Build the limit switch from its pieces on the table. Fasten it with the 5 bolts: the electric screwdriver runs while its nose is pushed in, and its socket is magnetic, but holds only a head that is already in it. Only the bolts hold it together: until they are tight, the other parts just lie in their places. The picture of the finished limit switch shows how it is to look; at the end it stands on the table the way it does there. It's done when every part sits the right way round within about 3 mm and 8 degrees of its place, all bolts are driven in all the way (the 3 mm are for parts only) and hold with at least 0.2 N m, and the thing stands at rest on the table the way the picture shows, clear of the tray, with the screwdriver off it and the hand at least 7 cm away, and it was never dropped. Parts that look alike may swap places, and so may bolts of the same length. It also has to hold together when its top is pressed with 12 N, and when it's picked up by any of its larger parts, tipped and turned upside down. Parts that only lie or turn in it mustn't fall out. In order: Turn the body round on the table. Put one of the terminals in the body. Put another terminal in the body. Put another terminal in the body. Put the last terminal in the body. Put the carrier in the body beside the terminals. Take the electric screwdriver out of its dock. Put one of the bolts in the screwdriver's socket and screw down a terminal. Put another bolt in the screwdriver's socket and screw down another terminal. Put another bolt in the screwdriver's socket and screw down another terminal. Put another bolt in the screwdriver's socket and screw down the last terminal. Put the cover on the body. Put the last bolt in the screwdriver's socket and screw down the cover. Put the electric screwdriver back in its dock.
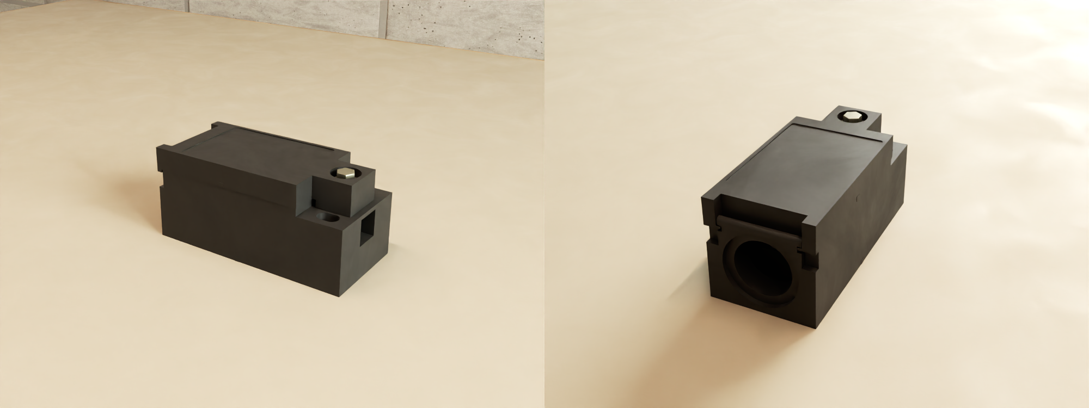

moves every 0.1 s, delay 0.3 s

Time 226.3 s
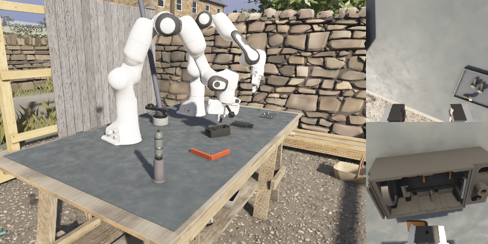C515 R552605632481598506412486455000e479476599 L626579734487597480541524588040e539459751

L525514545509522497500
L525516545509522498500
L526517546509522498500
L525519546509522499500
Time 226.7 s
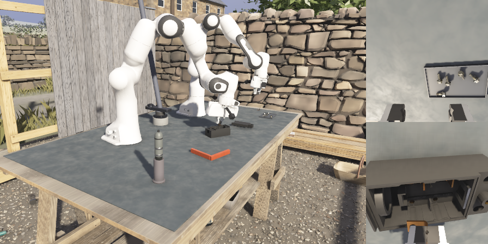C515 R551607632480598503413484453000e480477600 L636585753488599496568511573040e550462750

L524519546508520500500
L523520545507517500500
L523520541506513500500
L519517532504508500500
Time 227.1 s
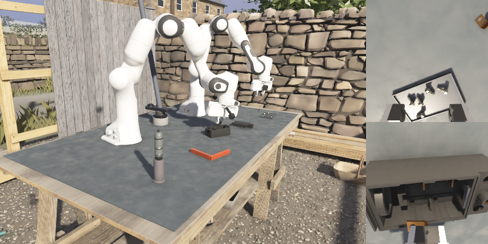C515 R551607632480598503413484453000e480477600 L645591769490599509586504552040e559466750

L513513522503505499500
L507508511
hold
hold
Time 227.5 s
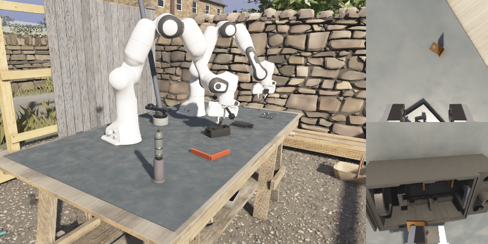C515 R551607632480598503413484453000e480477600 L653598786491598518594502534040e571473752

hold
hold
hold
hold
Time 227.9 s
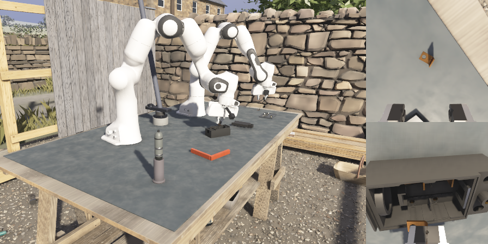C515 R551607632480598503413484453000e480477600 L655600789493598520595500532040e574474752

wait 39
R500502500
R500504499
R500508500
R501509501499500500500
R500510502
R500510502
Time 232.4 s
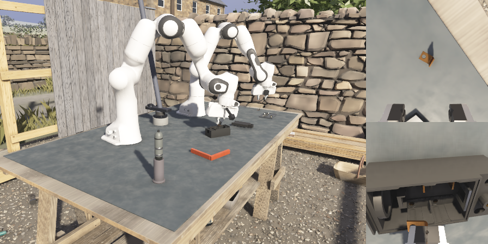C515 R551608632480598503413484453000e480477600 L655600789493598520595500532040e574474752

R499509501
R499507500
R500504499
R500503499
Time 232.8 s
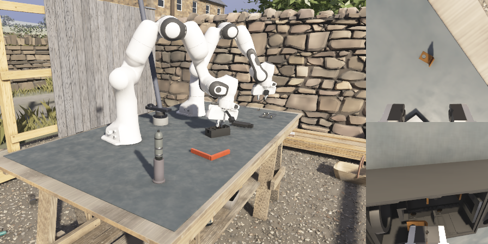C515 R551613632480598503413483453000e483480600 L655600789493598520595500532040e574474752

R500503500
R500503500
hold
hold
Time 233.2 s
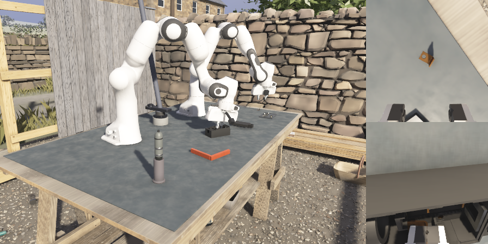C515 R551614632480598503413484453000e484481600 L655600789493598520595500532040e574474752

hold
R500500500
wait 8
R499500500
R499500499500500500509
hold
hold
hold
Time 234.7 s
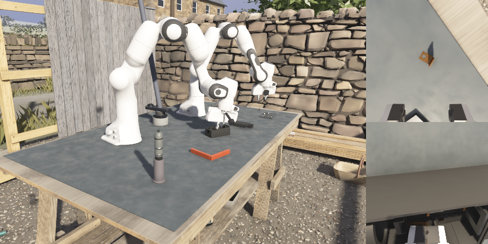C515 R551615632480598503413484453000e484481600 L655600789493598520595500532040e574474752

R500499500
R500497500
R500494500
R500491500
R501487500
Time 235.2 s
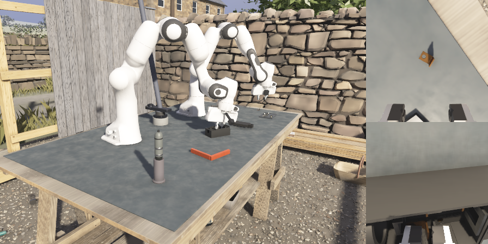C515 R551615632480598503413484453009e484481600 L655600789493598520595500532040e574474752

R502483499501500500500
R503480494503501500500
R504479487507501499500
R506479480512502498500
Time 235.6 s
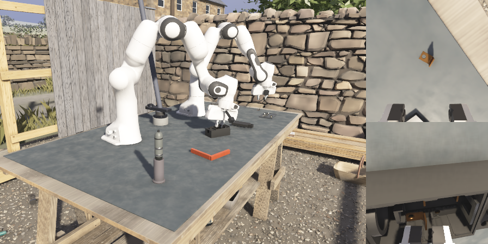C515 R551611632480598503413484453009e482479600 L655600789493598520595500532040e574474752

R507482474516502498500
R507487473516502498500
R505493478512502498500
R502498487508502499500
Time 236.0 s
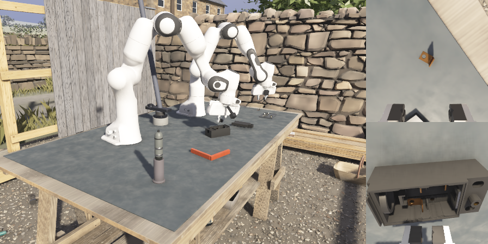C515 R553602626483597515412491453009e475474594 L655600789493598520595500532040e574474752

R501500494 L500500500
hold
hold
hold
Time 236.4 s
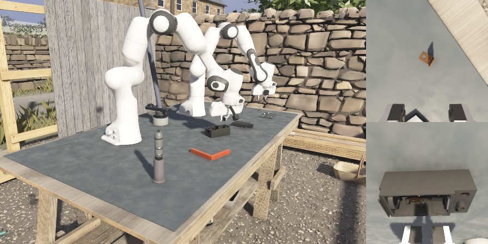C515 R555599618485595529411500454009e474473589 L655600789493598520595500532040e574474752

R500500500
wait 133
R499499499500499500531 L500500500500499500495
R497495496501497499500 L501499501500495499500
R493491493501493497500 L501499502500488498500
R487485488502484493500 L501500504500479496495
